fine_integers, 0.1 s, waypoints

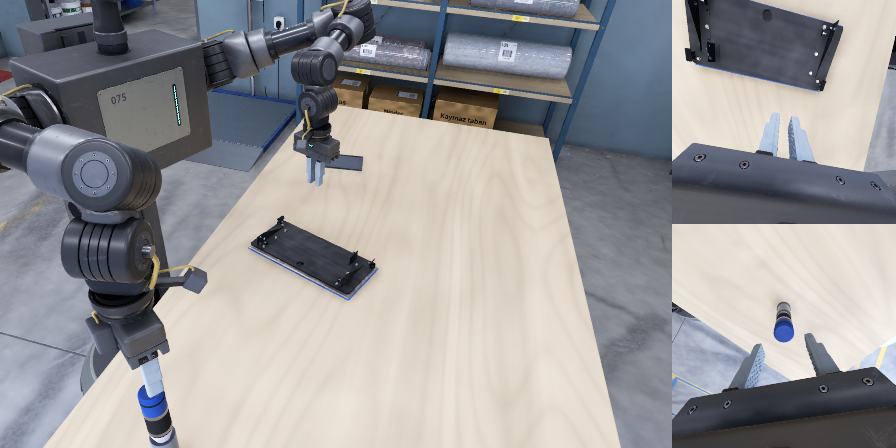R 613 -397 1022, 0 0 -100, 96 -26 0, 56. L 401 270 932, 0 0 -100, -100 0 0, 14. Base. Camera 1031 -601 1575, -44 68 -59, 82 57 6
61277,-39702,102249,24931,19058,50,5647,40090,26988,93191,22215,-22208,59,1395,0,0,0

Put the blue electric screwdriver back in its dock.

done
